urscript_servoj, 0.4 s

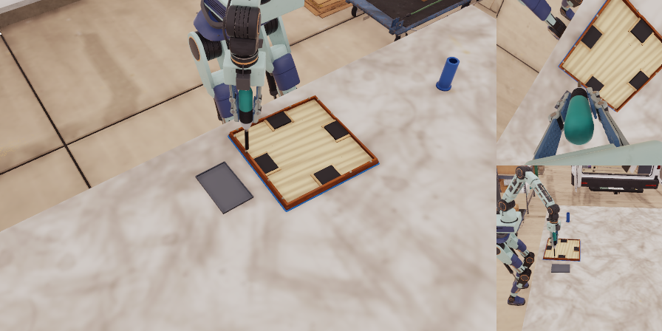R joints 25 32 -14 97 9 53 -4, 441 -297 177, -1 1 -100, 63 77 0, 35. Torso joints 344. Base. Camera 1214 -797 1099, -53 34 -78, 56 83 -1
servoj([0.4420, 0.5565, -0.2463, 1.7009, 0.1654, 0.9170, -0.0703])
rq_move(190)
set_torso([0.344])
set_base([0.000, 0.000, 0.0000])

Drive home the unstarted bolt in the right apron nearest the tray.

servoj([0.4347, 0.5644, -0.2647, 1.7021, 0.1826, 0.9117, -0.0001])
rq_move(254)
